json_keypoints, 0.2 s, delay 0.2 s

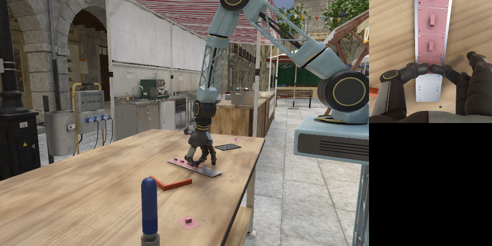R 623 7 787, 17 -7 -98, -25 -97 3, 1, tips 0 -15 158, 30 95 176, 0 9 160, -30 94 176. Base. Camera 82 1012 1177, 51 -84 -16, -86 -52 0
{"arm": {"points": [601.6, 15.7, 904.5, 625.1, 17.2, 786.4, 620.0, -3.1, 786.9], "thumb": [0.0, -14.8, 158.4], "index": [30.3, 94.7, 176.0], "middle": [0.0, 9.5, 160.4], "ring": [-30.3, 94.1, 176.0]}, "base": [0.0, 0.0, 0.000]}

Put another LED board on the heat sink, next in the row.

{"arm": {"points": [601.6, 15.7, 904.5, 627.1, 25.0, 786.1, 617.9, -10.8, 787.1], "thumb": [0.0, -23.0, 158.5], "index": [30.3, 112.8, 166.5], "middle": [0.0, 19.9, 160.4], "ring": [-30.3, 115.2, 164.6]}, "base": [-0.1, 0.0, 0.000]}
